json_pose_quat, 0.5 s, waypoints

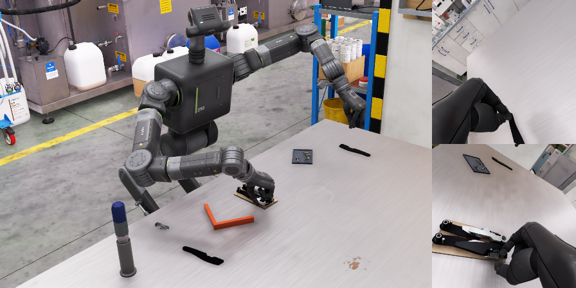R 527 -191 32, -9 6 -99, 35 94 2, 3, tips 15 34 124, 16 59 125, 6 44 71, -10 40 65, -21 38 58. L 560 309 132, 0 0 -100, -100 0 0, 0, tips 7 -49 122, 18 -43 123, 6 -44 74, -10 -41 66, -21 -39 60. Base. Camera 1520 -1324 973, -65 62 -44, 71 70 -5
{"right": {"position": [0.527, -0.191, 0.032], "rotation": [0.050, -0.176, -0.983, -0.019], "gripper": 0.003, "thumb": [0.015, 0.034, 0.124], "index": [0.016, 0.059, 0.125], "middle": [0.006, 0.044, 0.071], "ring": [-0.010, 0.040, 0.065], "little": [-0.021, 0.038, 0.058]}, "left": {"position": [0.560, 0.309, 0.132], "rotation": [0.001, 0.708, -0.707, 0.000], "gripper": 0.000, "thumb": [0.007, -0.049, 0.122], "index": [0.018, -0.043, 0.123], "middle": [0.006, -0.044, 0.074], "ring": [-0.010, -0.041, 0.066], "little": [-0.021, -0.039, 0.060]}, "base": [0.000, 0.000, 0.000]}

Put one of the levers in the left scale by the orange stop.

{"right": {"position": [0.527, -0.192, 0.038], "index": [0.015, 0.060, 0.125], "middle": [0.007, 0.044, 0.074], "little": [-0.021, 0.039, 0.059]}, "left": {"thumb": [0.015, -0.043, 0.124], "index": [0.017, -0.050, 0.125], "ring": [-0.010, -0.041, 0.065]}}
